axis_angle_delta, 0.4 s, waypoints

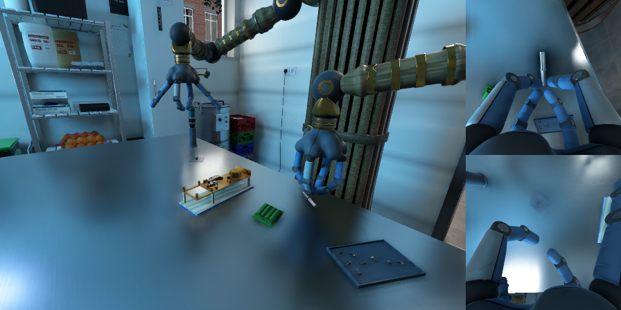R 560 -335 238, 0 0 -100, 73 68 0, 30, tips 0 -25 163, 146 0 158, 0 24 163, -146 0 158. L 416 212 57, -1 0 -100, -98 -17 1, 20, tips 0 24 175, 16 0 173, 0 -15 173, -15 0 173. Base. Camera 945 519 345, -57 -76 -32, -80 60 1

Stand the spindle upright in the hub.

right position: 0.0 0.0 0.0; rotation: -0.96 0.26 -0.08 0.1; gripper: 3.0; thumb: 0.0 0.0 0.0; index: 0.0 0.0 0.0; middle: 0.0 0.1 0.0; ring: 0.0 0.0 0.0
left position: 0.0 0.1 -1.2; rotation: 0.17 -0.15 0.97 2.1; gripper: 3.5; thumb: 0.0 0.4 0.4; index: 1.1 0.0 0.6; middle: 0.0 -1.3 0.6; ring: -1.2 0.0 0.5
base: 0.0 0.0 0.0
